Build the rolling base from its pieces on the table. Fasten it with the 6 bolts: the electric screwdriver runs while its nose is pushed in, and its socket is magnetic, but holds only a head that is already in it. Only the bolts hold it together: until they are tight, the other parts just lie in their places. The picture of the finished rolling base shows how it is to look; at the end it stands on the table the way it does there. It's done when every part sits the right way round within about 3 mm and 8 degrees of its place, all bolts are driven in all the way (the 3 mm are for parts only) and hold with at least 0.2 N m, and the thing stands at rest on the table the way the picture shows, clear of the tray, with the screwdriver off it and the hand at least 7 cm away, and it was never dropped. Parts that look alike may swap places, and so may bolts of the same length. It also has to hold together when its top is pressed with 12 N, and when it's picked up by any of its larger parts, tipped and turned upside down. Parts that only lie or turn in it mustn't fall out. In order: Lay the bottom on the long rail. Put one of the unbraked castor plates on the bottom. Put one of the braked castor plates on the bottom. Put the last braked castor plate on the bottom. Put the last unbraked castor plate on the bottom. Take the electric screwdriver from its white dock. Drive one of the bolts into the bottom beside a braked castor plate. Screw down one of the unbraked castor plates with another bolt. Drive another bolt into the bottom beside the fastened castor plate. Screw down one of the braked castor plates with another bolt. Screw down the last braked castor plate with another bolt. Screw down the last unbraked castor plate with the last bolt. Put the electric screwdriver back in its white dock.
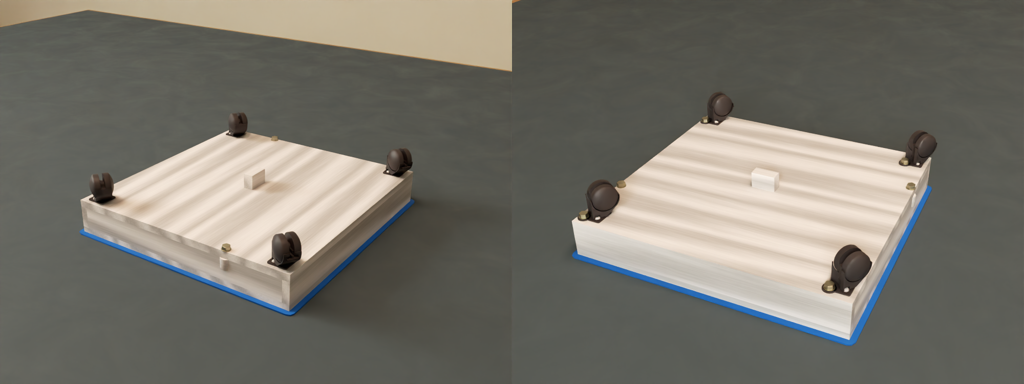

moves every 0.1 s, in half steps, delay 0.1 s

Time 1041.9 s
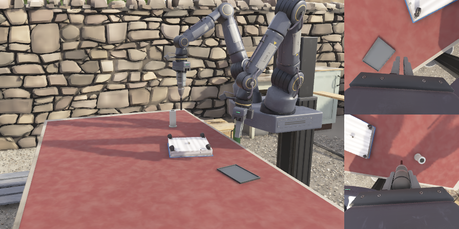C514 R508565698499600499446500584036e571468727 L566603570491600504545500589009e611476573

R457484593 L530516466494500487500
R461492587 L516508482
R469502570
R482520542
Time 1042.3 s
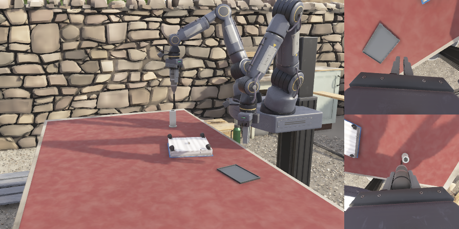C514 R499563717499600499446500584036e569469730 L572606564499600501545500589009e608477571

R495528513
R503520501
hold
hold
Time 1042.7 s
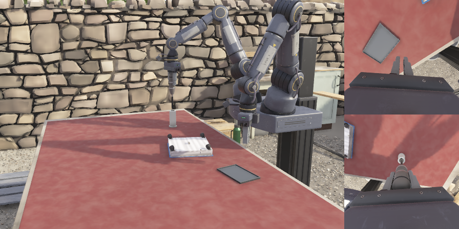C514 R497568720499600500446500584036e566471730 L572606564499600501545500589009e608477571

hold
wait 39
R500500500
R502516499
R503532501
